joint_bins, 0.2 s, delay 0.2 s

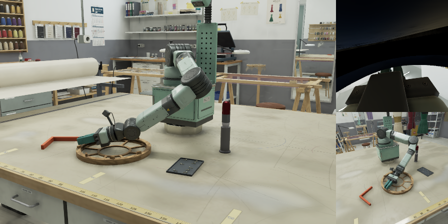R joints -47 101 -52 103 -87 21 17, 511 -203 46, 50 -84 -23, 86 51 0, 11. Camera 1460 827 465, -83 -52 -22, -53 85 0

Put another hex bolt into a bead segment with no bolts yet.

128 91 142 138 147 128 87 36
